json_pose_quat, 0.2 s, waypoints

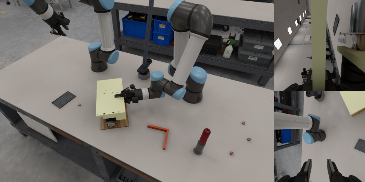R 365 -343 491, -55 -11 -83, 82 12 -56, 34. L 414 19 139, 58 -81 0, -1 -1 -100, 14. Camera 1020 484 911, -63 -35 -69, -46 89 -2
{"right": {"position": [0.365, -0.343, 0.491], "rotation": [0.178, -0.622, -0.727, 0.231], "gripper": 0.034}, "left": {"position": [0.414, 0.019, 0.139], "rotation": [0.213, -0.220, 0.672, -0.675], "gripper": 0.014}}

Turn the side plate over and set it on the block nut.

{"left": {"position": [0.414, 0.019, 0.131], "rotation": [0.213, -0.220, 0.668, -0.678], "gripper": 0.000}}
